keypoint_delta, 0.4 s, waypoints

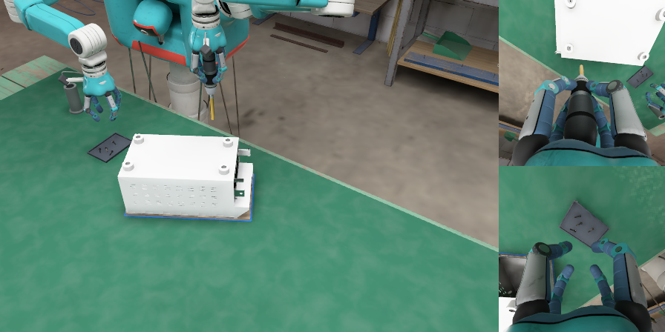R -397 718 1044, 0 100 0, 67 0 74, 42, tips 0 -28 124, 27 0 123, 0 28 123, -27 0 123. L -93 540 939, 0 100 0, -67 0 -74, 22, tips 0 17 123, 19 0 123, 0 -19 122, -17 0 122. Base. Camera 848, 0 66 75, 100 0 0

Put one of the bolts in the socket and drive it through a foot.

R480500509493500501506500501t500500500i500500500m500500500r500500500 L472499488509500512492500487t501474483i463500472m503536472r535500473 B498498521
